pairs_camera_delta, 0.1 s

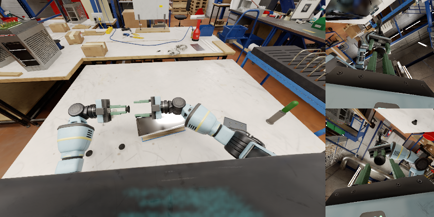R -129 1 543, -100 6 -5, 6 100 8, 54. L -193 4 538, 100 -6 5, -6 -100 -7, 18. Base. Camera 663, 0 -65 -76

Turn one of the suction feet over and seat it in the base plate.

R: position x=-4 y=+1 z=-1 | L: grip=-18 | base forward=+0 left=+0 turn_left=+0.0
